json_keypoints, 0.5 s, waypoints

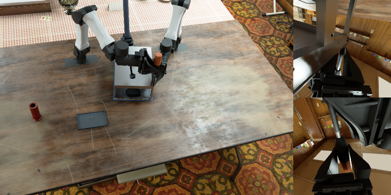R 442 28 1008, 30 95 0, -95 30 -2, 36. L 441 29 902, 80 -59 -11, 60 80 -1, 17. Camera 1401 -410 2071, -58 25 -78, 29 95 9
{"right": {"points": [405.8, -85.9, 1007.7, 468.9, 19.9, 1008.1, 415.7, 36.9, 1007.3]}, "left": {"points": [345.8, 100.6, 915.5, 452.6, 44.4, 901.9, 430.3, 14.4, 902.1]}}

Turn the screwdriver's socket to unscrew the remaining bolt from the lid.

{"right": {"points": [405.8, -85.9, 1007.7, 464.0, 21.5, 1008.0, 420.3, 35.4, 1007.3]}, "left": {"points": [404.2, 143.7, 915.6, 462.7, 38.0, 903.2, 427.6, 25.2, 903.1]}}
